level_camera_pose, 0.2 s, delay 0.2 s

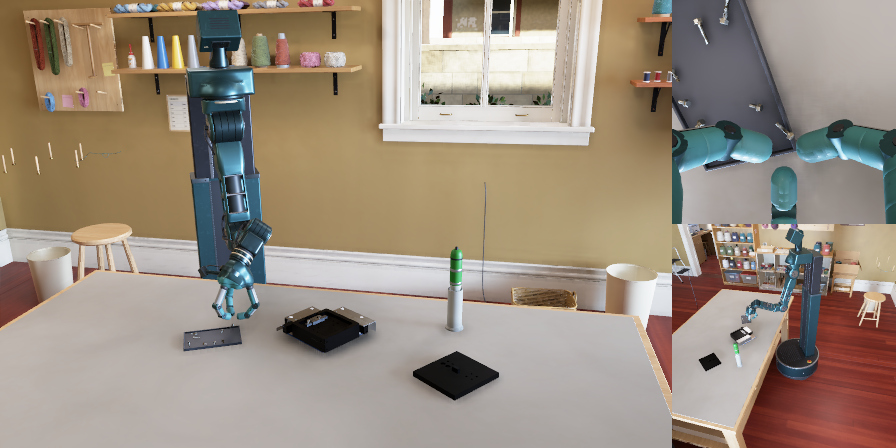R -299 757 1549, -12 98 -15, 60 19 78, 20, tips 0 -18 136, 16 9 137, -16 9 137. Base. Camera 1548, -1 30 95, 100 3 0
R425689637488598485560519578020t500500500i500500500m500500500 B500500500

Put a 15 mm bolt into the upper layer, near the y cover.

R425691637488598485560519578017t500503500i498499500m503499499
